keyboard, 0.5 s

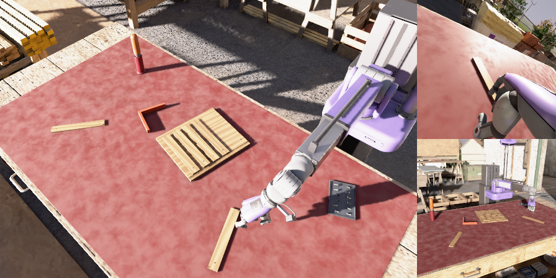R 150 1040 468, 13 99 -1, -97 12 -19, 24, tips 16 18 106, 16 78 106, 7 36 87, -9 31 78, -18 32 70. Base. Camera 1092, 0 77 63, 100 0 0

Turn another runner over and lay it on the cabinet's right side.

> a59 r8 s14 i1 e19 j2 x1
